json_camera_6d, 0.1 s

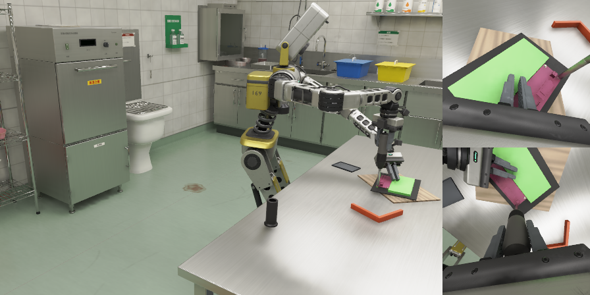R 669 -11 1620, -1 95 31, 54 27 -80, 37. L 758 133 1717, 5 82 -57, -100 0 -8, 9. Base. Camera 1443, 2 -95 -31
{"right": {"position": [0.669, -0.011, 1.620], "rotation": [0.841, -0.160, 0.516, 0.540, 0.272, -0.796], "gripper": 0.037}, "left": {"position": [0.758, 0.133, 1.717], "rotation": [0.065, -0.569, -0.820, -0.997, 0.003, -0.081], "gripper": 0.009}, "base": [0.000, 0.000, 0.000]}

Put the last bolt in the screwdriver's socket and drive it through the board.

{"right": {"position": [0.669, -0.010, 1.621], "rotation": [0.841, -0.159, 0.516, 0.540, 0.272, -0.796], "gripper": 0.028}, "left": {"position": [0.757, 0.138, 1.721], "rotation": [0.066, -0.559, -0.827, -0.997, 0.000, -0.079], "gripper": 0.010}, "base": [0.000, 0.000, 0.000]}
